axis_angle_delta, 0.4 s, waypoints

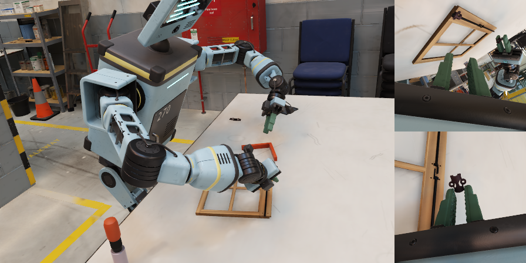R 524 -110 83, 17 74 -66, 74 35 58, 15. L 441 175 134, -5 -80 -60, 60 -50 62, 24. Base. Camera 775 -1096 755, -41 81 -42, 91 41 -11

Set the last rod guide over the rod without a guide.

right position: -0.2 -4.5 -1.0; rotation: -0.89 0.23 -0.39 24.5; gripper: 1.1
left position: -2.9 6.4 -1.0; rotation: 0.99 -0.12 0.07 25.3
base: -0.1 0.0 0.0
